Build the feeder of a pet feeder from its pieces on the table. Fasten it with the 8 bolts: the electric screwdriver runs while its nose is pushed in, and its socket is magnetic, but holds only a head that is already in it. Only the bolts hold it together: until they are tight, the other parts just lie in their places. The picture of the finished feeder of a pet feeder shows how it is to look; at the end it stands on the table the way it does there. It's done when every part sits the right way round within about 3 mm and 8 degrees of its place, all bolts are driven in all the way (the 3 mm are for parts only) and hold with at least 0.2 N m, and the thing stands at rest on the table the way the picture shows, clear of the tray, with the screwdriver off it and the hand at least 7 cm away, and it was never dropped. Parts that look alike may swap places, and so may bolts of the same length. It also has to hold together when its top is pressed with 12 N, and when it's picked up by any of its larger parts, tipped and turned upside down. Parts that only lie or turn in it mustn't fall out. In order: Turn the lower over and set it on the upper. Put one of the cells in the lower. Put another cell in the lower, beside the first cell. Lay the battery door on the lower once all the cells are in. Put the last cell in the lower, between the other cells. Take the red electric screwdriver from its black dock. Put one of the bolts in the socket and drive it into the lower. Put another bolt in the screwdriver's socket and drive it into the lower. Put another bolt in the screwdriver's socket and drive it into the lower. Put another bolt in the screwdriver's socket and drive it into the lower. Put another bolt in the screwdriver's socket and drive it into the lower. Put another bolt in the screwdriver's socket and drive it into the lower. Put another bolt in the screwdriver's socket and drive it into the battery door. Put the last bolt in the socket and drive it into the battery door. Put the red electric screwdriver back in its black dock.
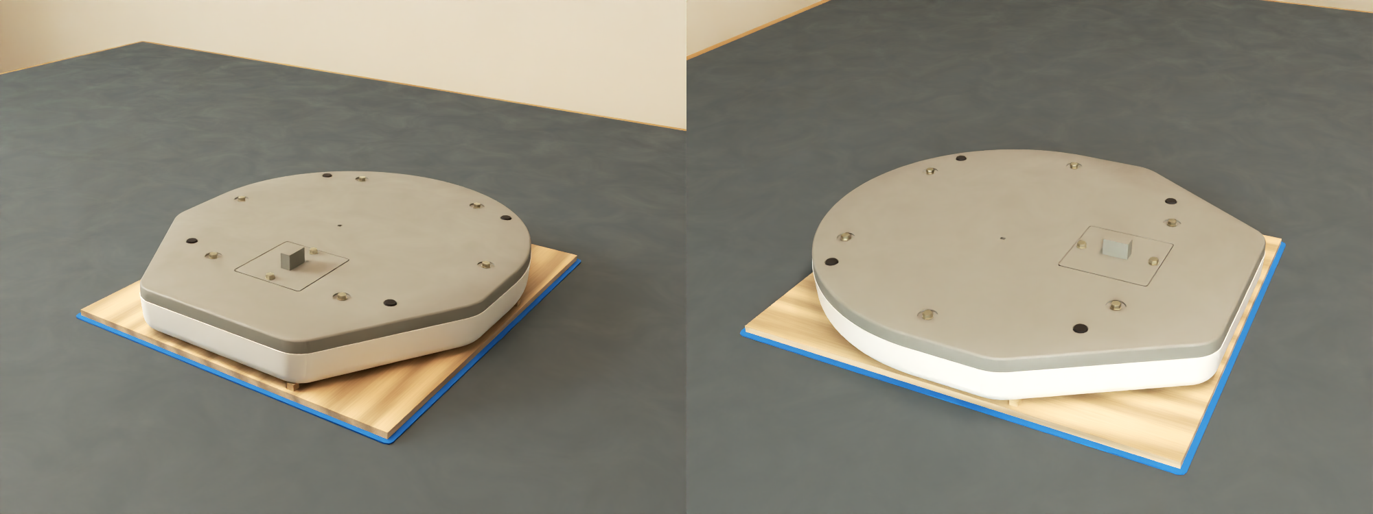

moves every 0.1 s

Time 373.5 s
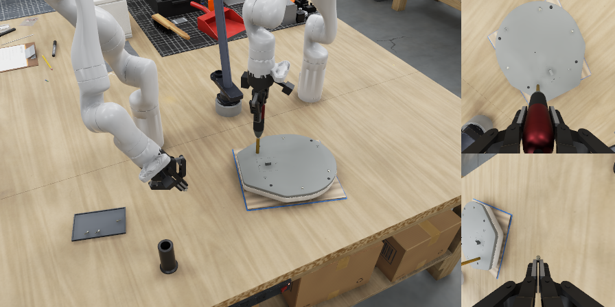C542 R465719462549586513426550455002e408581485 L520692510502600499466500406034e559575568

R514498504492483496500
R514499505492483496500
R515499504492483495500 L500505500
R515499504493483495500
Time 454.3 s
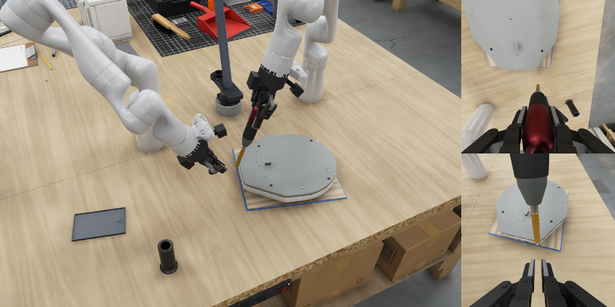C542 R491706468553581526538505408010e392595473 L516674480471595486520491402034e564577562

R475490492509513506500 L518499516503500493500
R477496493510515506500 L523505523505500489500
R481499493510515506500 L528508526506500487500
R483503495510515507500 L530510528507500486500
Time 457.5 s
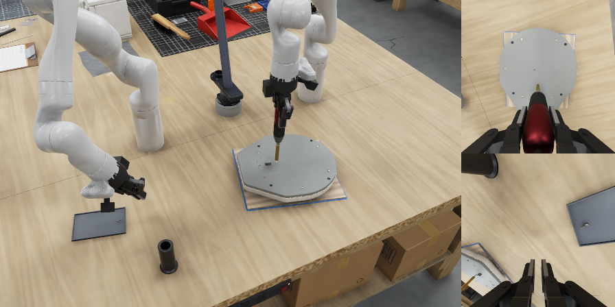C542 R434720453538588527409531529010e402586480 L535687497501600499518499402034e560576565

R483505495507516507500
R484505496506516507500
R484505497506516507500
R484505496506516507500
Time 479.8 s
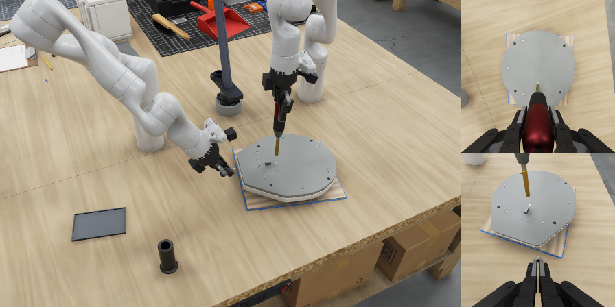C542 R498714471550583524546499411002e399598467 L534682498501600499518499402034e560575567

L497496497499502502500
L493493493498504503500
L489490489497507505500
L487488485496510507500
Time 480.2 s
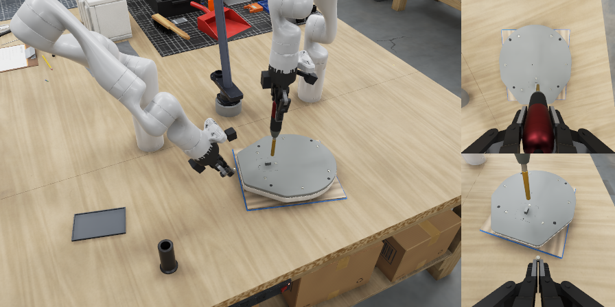C542 R498714471550583524546499411002e399598467 L531680495497600497512498401034e561575567

L486487483495512508500
L483485482494513509500
L482484482494513509500
L482484480493513509500
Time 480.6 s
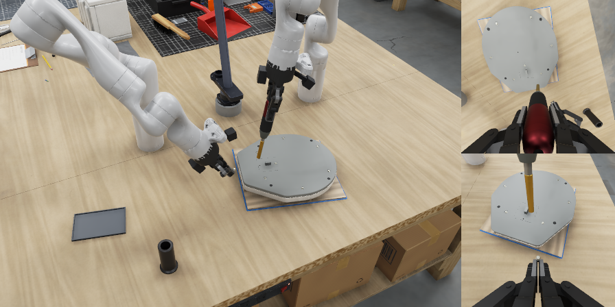C542 R498714471550583524546499411002e399597467 L525674488484598491495490401034e565575566

L481485481492513508500
L482491483493511507500
L484498485494509506500
L488506489496506504500
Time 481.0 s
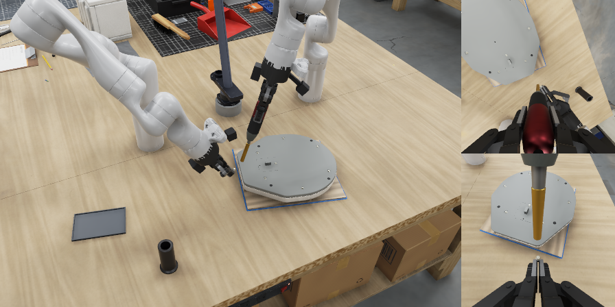C542 R498714471550583524546499411002e399597467 L517671480472595486480480404034e567576563

L492508494
L496506499
L498503501
R500499500 L499500500
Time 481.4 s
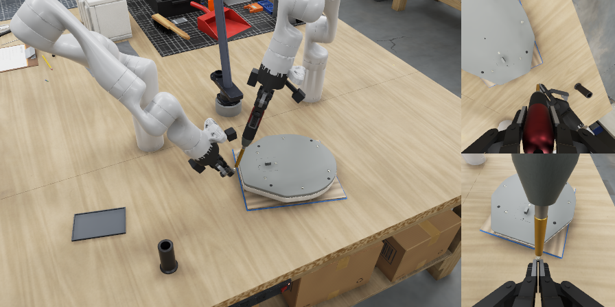C542 R498714471550583524546499411002e399598467 L515674479470594485478478405034e567577561

L500499500
hold
L501499500500500501500
hold
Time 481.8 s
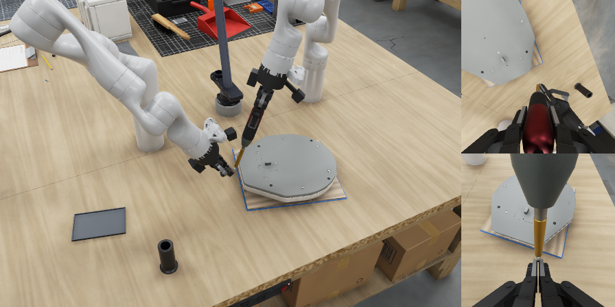C542 R498714471550583524546499411002e399597467 L515674479470594485478478405034e567577561

hold
hold
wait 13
L499501500
L498503499
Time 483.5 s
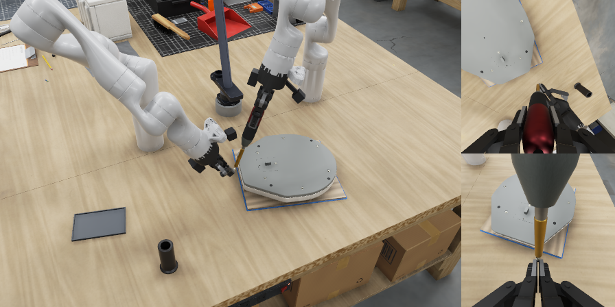C542 R498714471550583524546499411002e399597467 L515674479469594485478478405034e567577561

L498505499
L498504499
L498502499
L497501500
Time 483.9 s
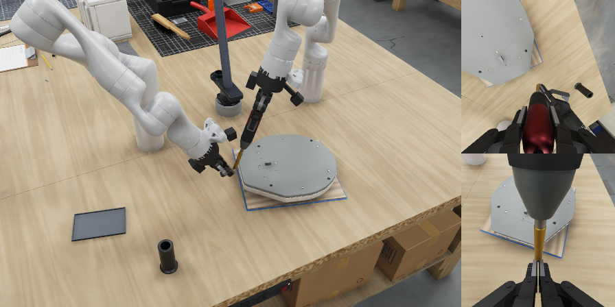C542 R498714471550583524546499411002e399597467 L514676478469594485478478405034e566577560

L498500499
L500500499
L501500498
L502501499
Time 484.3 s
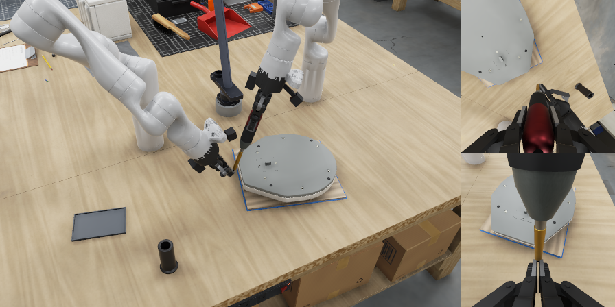C542 R498714471550583524545499411002e399597467 L514676478469594486478478405034e566578560

L502501500
L502501501499500500500
L501501502
L499501502
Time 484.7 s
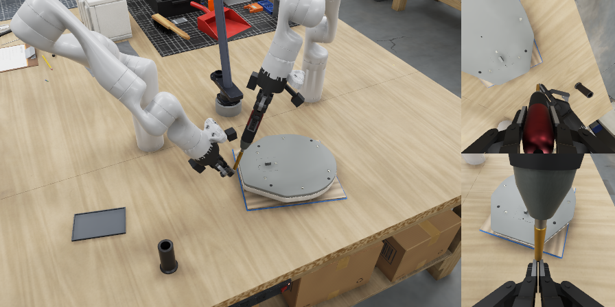C542 R498714471550583524546499411002e399597467 L514676479468594485478477405034e567577560

hold
L498500501
L498499500
L498499499
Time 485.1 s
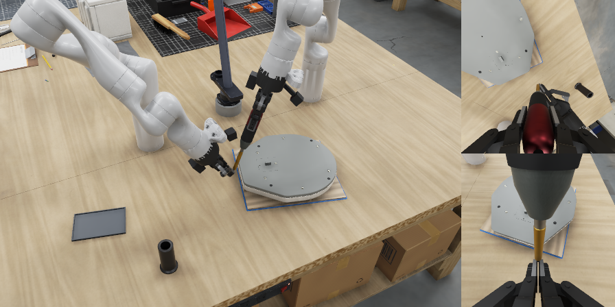C542 R498714471550583524546499411002e399597467 L514676479469594485478477405034e566577561

L498500498501497501500
L500501499503492502500
L500501500504488503500
L500501501504487503500
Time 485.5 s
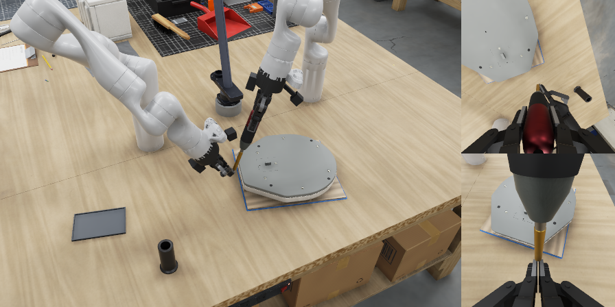C542 R498714471550583524546499411002e399597467 L514676478469594485488481403034e566577560

L500499501502489502500
hold
hold
hold
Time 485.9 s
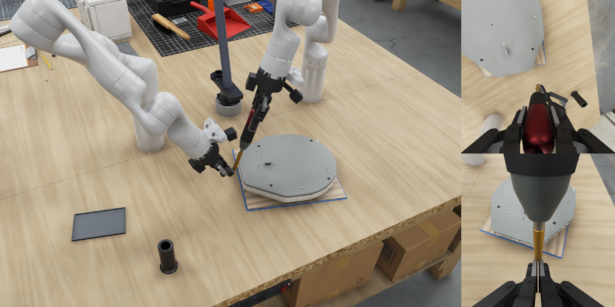C542 R498714471550583524546499411002e399597467 L514676479470594484498483402034e565577562

hold
hold
R500500500
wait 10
R500500500500500500514
R500500500500500500504
hold
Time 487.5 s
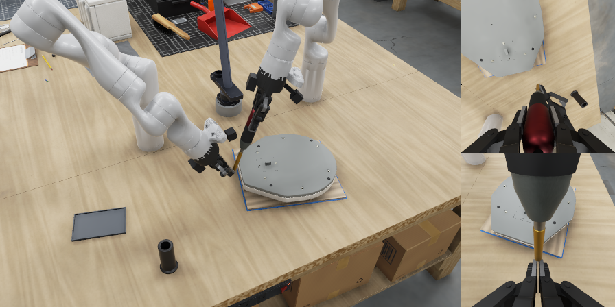C542 R498714471550583524546499411009e399597467 L514676479469594484498483402034e565577561

hold
hold
hold
R499499500
R496494499
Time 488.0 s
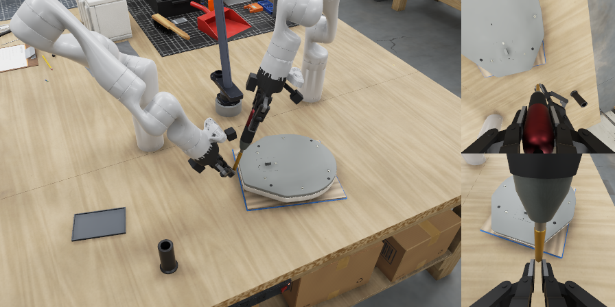C542 R497714471550583524546499411010e399597467 L514676479469594484498482402034e565577562

R492487495 L501498501
R486479489 L503494503501500499500
R480475483 L505492507502500497500
R478477475 L507495514504500493500
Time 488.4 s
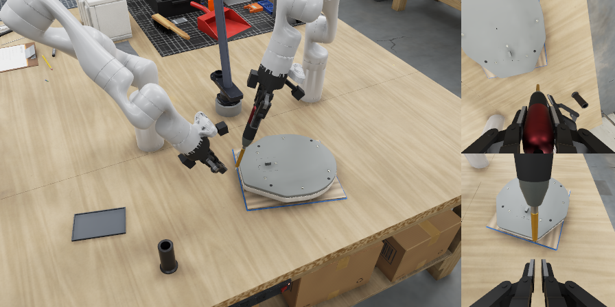C542 R491705466550583524545498411010e392595473 L515674481472595486497485401034e565576563

R480484472 L508503522506500488500
R486493477 L510509527507500485500
R492499485 L511514528508500484500
L512521525507500486500
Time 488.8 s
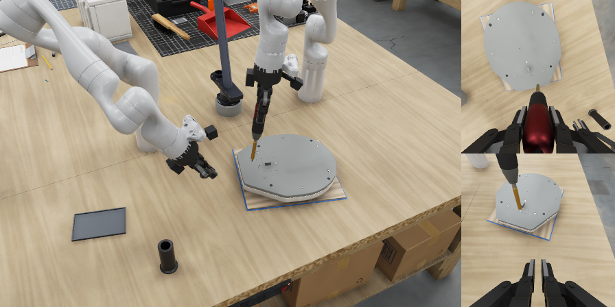C542 R485702458550583524546498411010e387596474 L520679492493600496495495400034e559577564

L509525518505500489500
L505523510503500494500
R500500500 L501515504
L500507501
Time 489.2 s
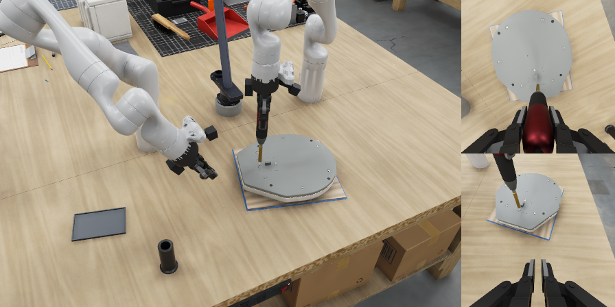C542 R485702458550583524546499411010e387597474 L522687495500600499495499400034e555579562

hold
hold
hold
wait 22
L501501500
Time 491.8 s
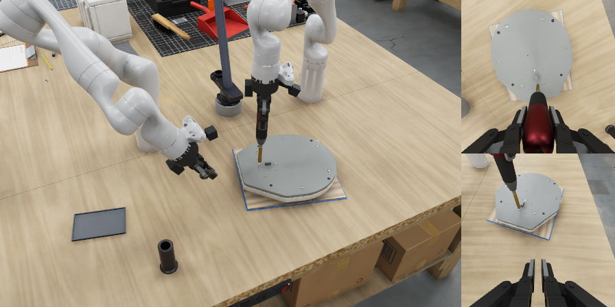C542 R485702458550583524546499411010e387597474 L522687495500600499495499400034e555579562

L501503500
L501504500
L500503500
L500501500
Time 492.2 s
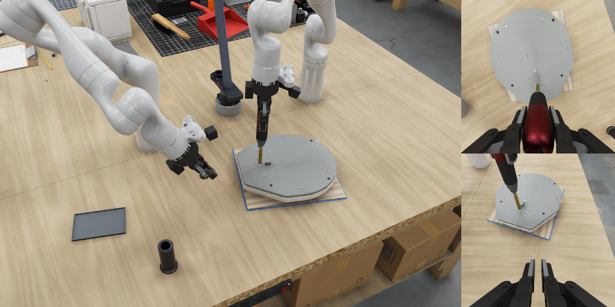C542 R485702458550583524546499411010e387597474 L522689495500600499495499400034e555579561

hold
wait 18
L500500500
L500500501
hold
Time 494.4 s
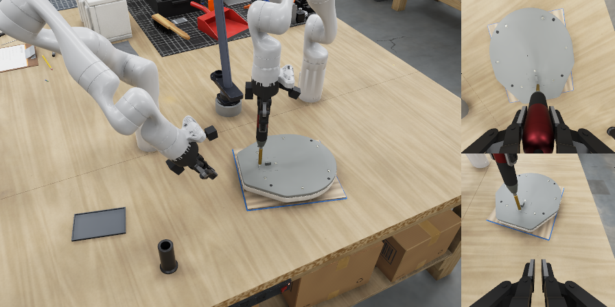C542 R485702458550583524546499411010e387597474 L522690495500600499495499400034e554579561

hold
hold
L500499499
hold
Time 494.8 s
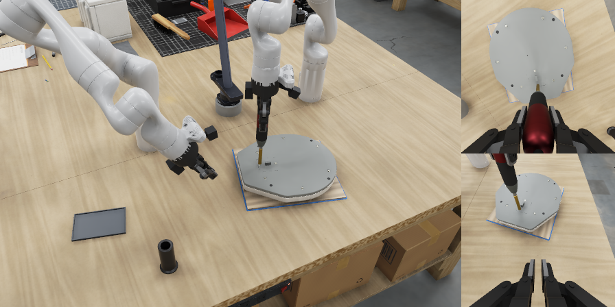C542 R485702458550583524546499411010e387597474 L522690495500600499495499400034e554579561

hold
hold
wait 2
L500499500500500499500
hold
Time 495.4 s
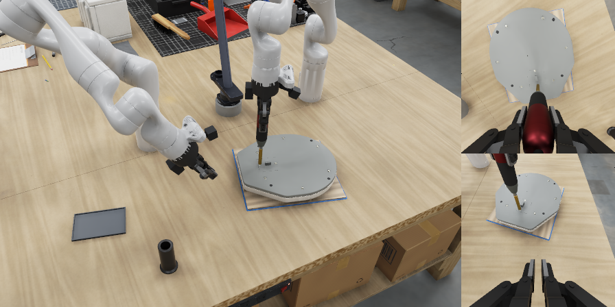C542 R485702458550583524546499411010e387597474 L522689495500600499495499400034e554579561

hold
hold
hold
hold
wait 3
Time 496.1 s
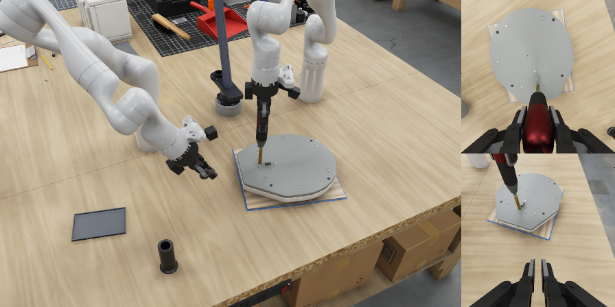C542 R485702458550583524546499411010e387597474 L522690495501600499495499400034e554579561

hold
hold
hold
hold
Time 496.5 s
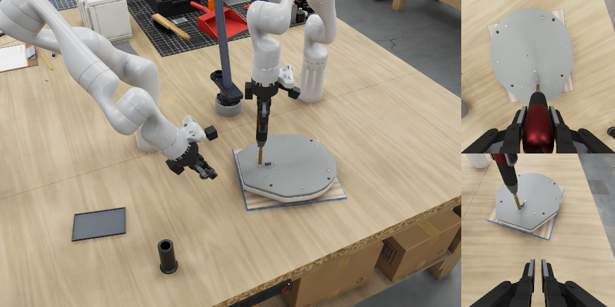C542 R485702458550583524546499411010e387597474 L522690495500600499495499400034e554579561

hold
L500500500
L500501500
L500502501
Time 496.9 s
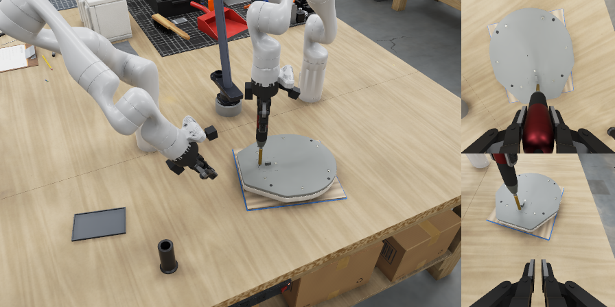C542 R485702458550583524546499411010e387597474 L522690495501600499495499400034e554579561

hold
hold
L501500500
hold
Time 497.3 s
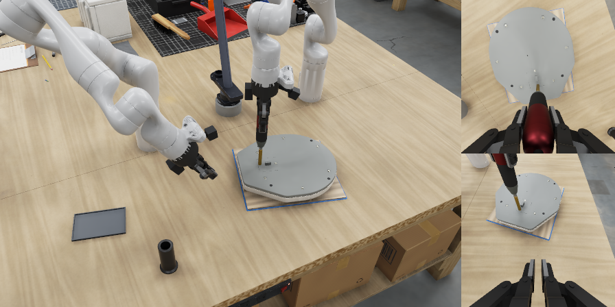C542 R485702458550583524546499411010e387597474 L522690495500600499495499400034e554579561

hold
hold
L500500500
hold
hold
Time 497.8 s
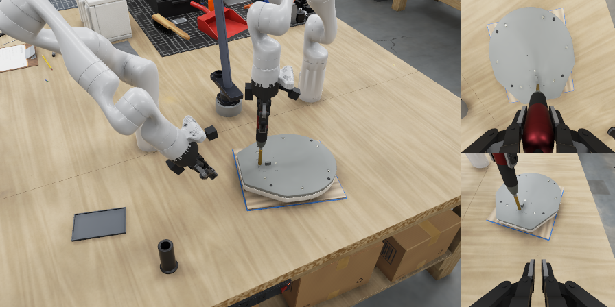C542 R485702458550583524546499411010e387597474 L522690495500600499495499400034e554579561

hold
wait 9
R500499500502501500500 L501501500
R500499500503504500503 L501502500
R501498499506508501500 L500504500
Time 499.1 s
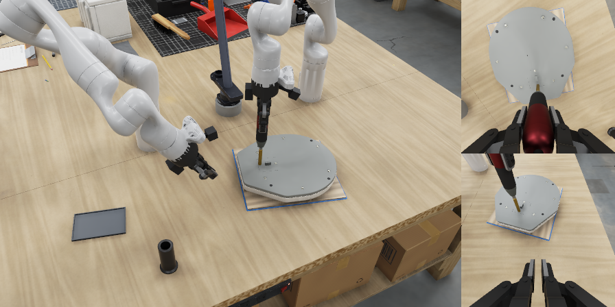C542 R485701458551582525542502409010e387597474 L522690495500600499495499400034e554579561

R501498500509511501505 L500505500
R501497500511513500500 L500505500
R500497501512514500500
R500496500512515501500
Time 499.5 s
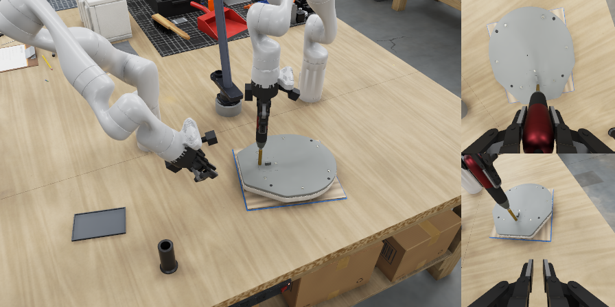C542 R486700458555579528524517404015e386597474 L522691495500600499495499400034e554579561

R501497499512515501504 L500504500
R501497499512514501500
R501497499513514501503
R501497500513514501500 L500504500
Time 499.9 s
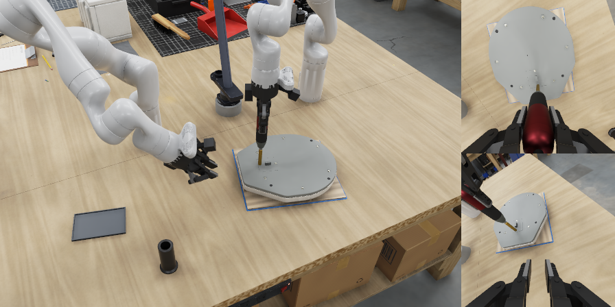C542 R486699457560574530503535406022e386597475 L522691495500600499495499400034e554580560

R501497500513514501500 L500504500
R501497500514513501500
R501497500514513501504 L501505500
R501496500514512501500
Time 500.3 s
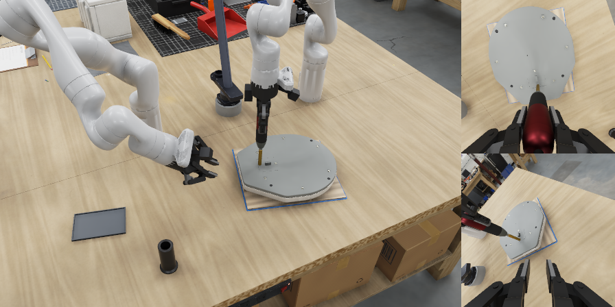C542 R487697457565569532485553416026e386597474 L522691495501600499495499400034e554580560

R501496500514512501503
R501496499514512502500
R501497501514512502500
R501497500514512502500 L500504500
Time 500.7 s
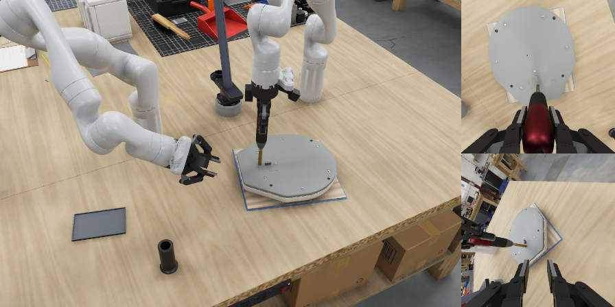C542 R487696457569564534470568433028e386598474 L522691495500600499495499400034e554580560

R501497500515512502504
R501497500515511502500
R501497501515511502503
R500497500515511502500 L501505500
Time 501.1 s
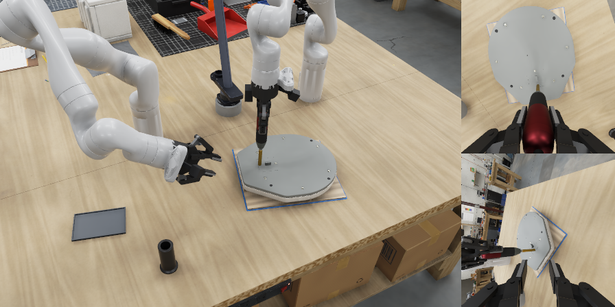C542 R487694457573559535458579456035e386598473 L522691495500600499495499400034e554580560

R500497500516511502500
R501497500516510502500
R502497500516510502504 L501504500
R502497500516510503500
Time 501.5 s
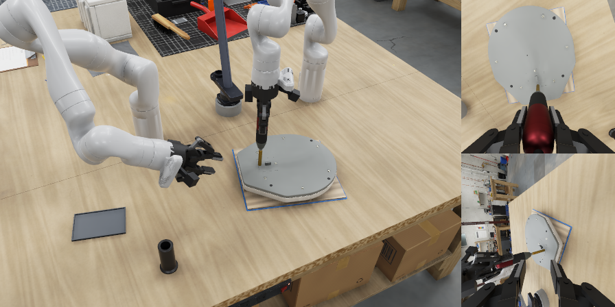C542 R488693457577552537451585482039e386599472 L522692495500600499495499400034e554580560

R501497500516509503503
R501497500516509502500
R501497500516509502500 L500505500
R501497500516509503500
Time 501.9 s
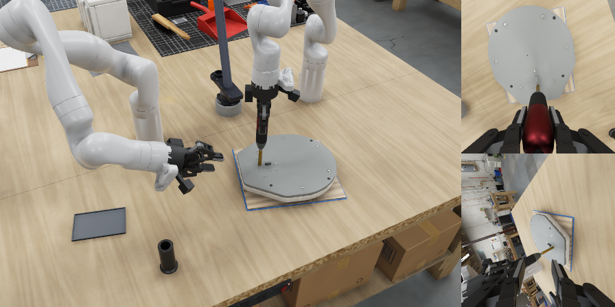C542 R488692457580546538447584510042e387600470 L522692495500600499495499400034e554580560

R501496500517508503504
R501497500517508503500
R501497500517508503503
R501496500517507503500
